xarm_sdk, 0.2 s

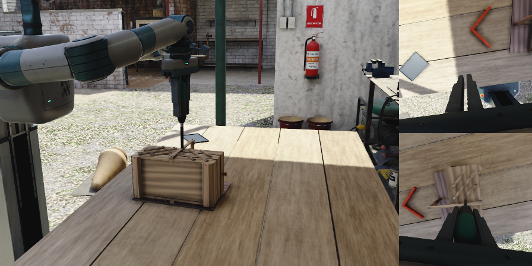R 611 -83 1056, -1 0 -100, -35 -94 0, 33. L 468 323 1043, -1 0 -100, -1 -100 0, 7. Base. Camera 962 -1292 1329, -23 94 -26, 97 23 -2
right.set_servo_cartesian([611.2, -83.2, 1055.6, 179.9, 0.4, -20.2])
right.set_gripper_position(216)
left.set_servo_cartesian([468.4, 322.9, 1042.9, -179.7, 0.4, -0.5])
left.set_gripper_position(48)
base.move(0.0, 0.0, 0.0)

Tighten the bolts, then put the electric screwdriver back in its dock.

right.set_servo_cartesian([622.2, -84.1, 1050.7, 180.1, 0.0, -20.2])
right.set_gripper_position(149)
left.set_servo_cartesian([468.7, 322.7, 1043.0, -179.8, 0.4, -0.5])
left.set_gripper_position(57)
base.move(0.0, -0.1, 0.0)
